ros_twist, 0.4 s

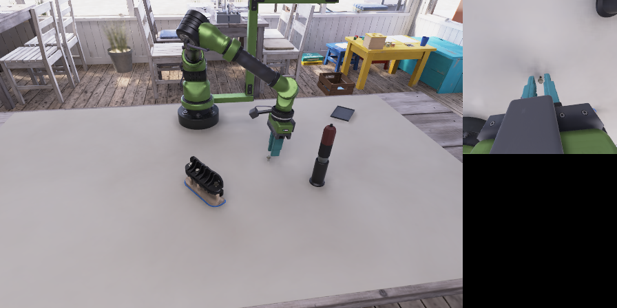R 315 240 45, 1 -9 -100, 100 6 0, 19. Camera 1067 -12 604, -80 11 -60, 13 99 1

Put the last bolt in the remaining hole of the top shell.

twist: {linear: {x: -0.001, y: -0.001, z: -0.005}, angular: {x: 0.02, y: 0.00, z: 0.02}}
gripper: {position: 0.019}
